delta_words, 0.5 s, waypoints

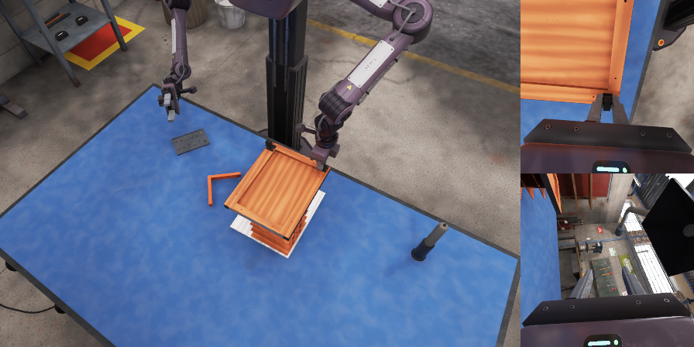R -365 919 907, 15 -29 -95, -3 -96 29, 53. L 173 983 705, 0 100 0, 51 0 86, 17. Base. Camera 1186, -3 83 56, 100 4 0

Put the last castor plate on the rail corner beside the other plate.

R right 0 tipaway 0 L right 1 down 12 away 1 tipaway 0 close 16 B500500500
